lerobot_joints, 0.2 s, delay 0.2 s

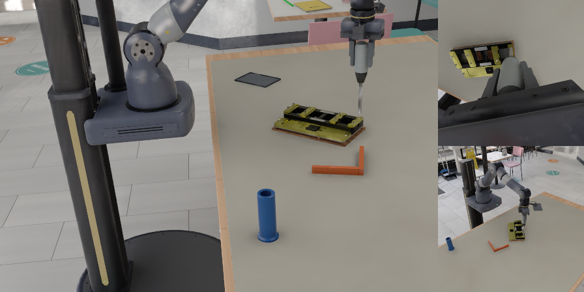R joints 4 56 47 0 78 -64, 665 -39 214, 0 0 -100, 86 -50 0, 38. Torso joints 513. Base. Camera 230 -1601 763, 1 90 -44, 100 -5 -8
{"j1.pos": 3.8, "j2.pos": 55.5, "j3.pos": 46.7, "j4.pos": 0.2, "j5.pos": 77.8, "j6.pos": -63.6, "grip.pos": 34, "t1.pos": 513.1, "forward.pos": 0.0, "left.pos": 0.0, "turn_left.pos": 0.0}

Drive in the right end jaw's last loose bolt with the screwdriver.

{"j1.pos": 4.4, "j2.pos": 55.2, "j3.pos": 47.4, "j4.pos": 0.4, "j5.pos": 77.6, "j6.pos": -64.2, "grip.pos": 0, "t1.pos": 513.2, "forward.pos": 0.0, "left.pos": -0.1, "turn_left.pos": 0.0}
